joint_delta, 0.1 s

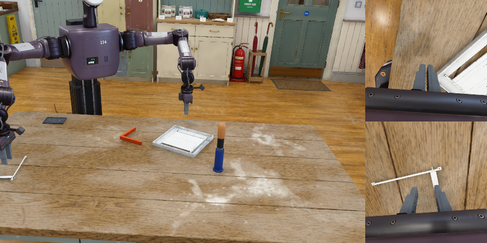R joints 107 65 -134 64 -68 19 -142, 472 -569 82, -1 1 -100, 78 -62 -1, 32. L joints 102 64 -117 97 -73 3 6, 464 369 87, 0 0 -100, 90 -44 -1, 4. Torso joints 691. Base. Camera 1899 -715 862, -73 54 -42, 58 81 4

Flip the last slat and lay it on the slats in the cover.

R387480579403522505381500 L487497495496516493499503 T511 B500500500
